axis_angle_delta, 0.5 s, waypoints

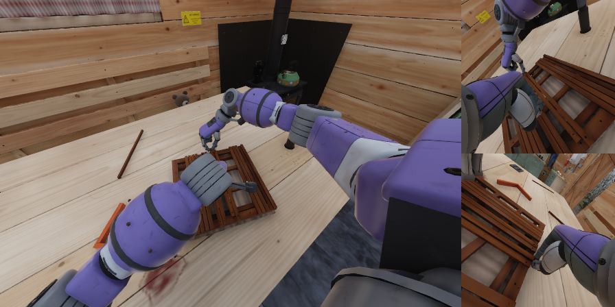R 601 -268 48, 1 4 -100, 31 95 4, 0, tips 16 38 124, 16 56 125, 6 45 63, -11 43 56. L 396 -182 82, 0 0 -100, -83 56 0, 0, tips 21 -44 80, 18 -48 124, 6 -44 74, -10 -40 66. Base. Head -37 45. Camera 167 -49 499, 56 -42 -71, -60 -80 0

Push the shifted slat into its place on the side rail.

right position: -0.1 -0.2 0.0; thumb: 0.1 0.7 -0.2; index: 0.1 -0.6 -0.2; middle: 0.0 0.0 0.0; ring: 0.0 0.0 0.0
left rotation: 0.48 0.83 -0.27 0.1; thumb: 0.0 0.0 0.0; index: 0.0 0.0 0.0; middle: 0.0 0.0 -0.1; ring: 0.0 0.0 0.0
